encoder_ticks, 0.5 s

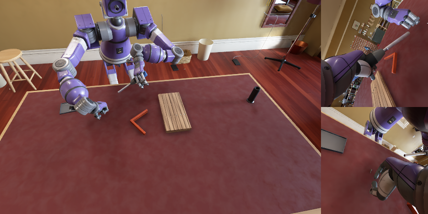R joints 108 38 -82 56 110 -104 -125, 528 -255 25, 1 0 -100, -82 58 -1, 2, tips 18 34 106, 19 59 108, 6 43 74, -10 40 66. L joints 92 32 -72 137 8 -99 42, 489 38 144, 50 25 -83, -78 54 -32, 0, tips 19 -68 115, 22 -74 125, 5 -42 121, -13 -61 121. Torso joints 328. Base. Camera 1250 -196 789, -62 29 -73, 40 92 2
3274,2478,1117,2681,3303,865,621,2,18,34,106,19,59,108,6,43,74,-10,40,66,3093,2411,1225,3611,2144,922,2521,0,19,-68,115,22,-74,125,5,-42,121,-13,-61,121,328,0,0,2048

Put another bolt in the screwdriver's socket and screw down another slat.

3274,2479,1117,2682,3303,865,621,2,18,35,106,19,59,108,6,43,75,-10,41,66,3093,2429,1252,3608,2136,867,2538,0,23,-93,94,21,-64,123,5,-36,117,-13,-61,121,328,0,0,2048
